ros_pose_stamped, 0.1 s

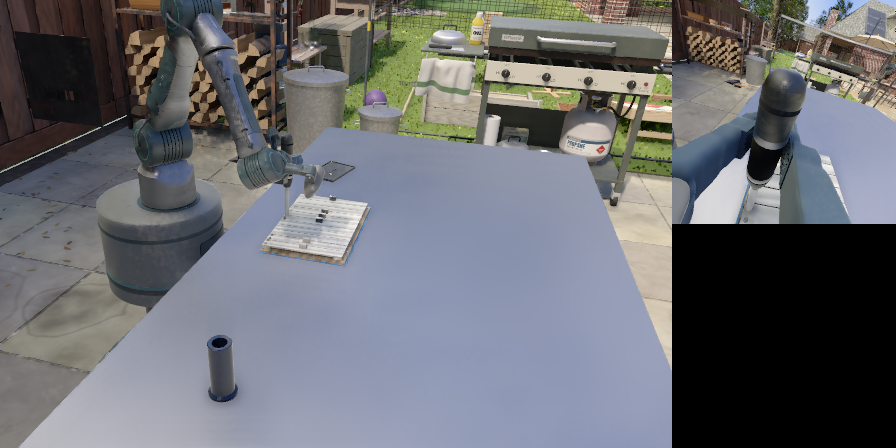R 409 -7 167, 0 97 -26, 100 0 -1, 26. Base. Camera 831 -1269 668, -21 87 -45, 97 26 4
pose: {position: {x: 0.4087, y: -0.0068, z: 0.1672}, orientation: {x: -0.563, y: -0.560, z: -0.427, w: 0.432}}
gripper: {position: 0.0264}
base: {forward: 0.0000, left: 0.0000, turn_left: 0.000}

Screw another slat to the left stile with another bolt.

pose: {position: {x: 0.4083, y: -0.0066, z: 0.1714}, orientation: {x: -0.563, y: -0.560, z: -0.428, w: 0.431}}
gripper: {position: 0.0000}
